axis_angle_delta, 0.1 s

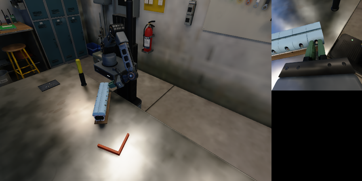R 316 323 856, 55 -67 -49, -77 -64 2, 11. Base. Camera 835 1017 1476, -60 -51 -62, -66 75 2

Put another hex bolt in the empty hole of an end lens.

position: 0.0 0.0 0.2
base: 0.0 0.0 0.0
